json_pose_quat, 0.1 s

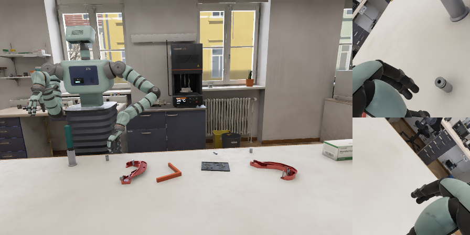R 424 -133 320, 0 0 -100, 100 0 0, 81, tips 13 -10 103, 18 89 104, 3 89 105. L 375 230 67, 1 0 -100, -87 49 0, 29, tips 12 -18 105, 18 -60 106, 3 -60 106. Base. Camera 1560 548 515, -97 5 -22, 6 100 -3
{"right": {"position": [0.424, -0.133, 0.320], "rotation": [0.001, 0.709, 0.705, -0.002], "gripper": 0.081, "thumb": [0.013, -0.010, 0.103], "index": [0.018, 0.089, 0.104], "middle": [0.003, 0.089, 0.105]}, "left": {"position": [0.375, 0.230, 0.067], "rotation": [0.003, -0.504, 0.864, -0.001], "gripper": 0.029, "thumb": [0.012, -0.018, 0.105], "index": [0.018, -0.060, 0.106], "middle": [0.003, -0.060, 0.106]}, "base": [0.000, 0.000, 0.000]}

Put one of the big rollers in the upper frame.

{"left": {"position": [0.373, 0.227, 0.067], "rotation": [0.002, -0.499, 0.867, 0.001], "middle": [0.003, -0.060, 0.105]}}
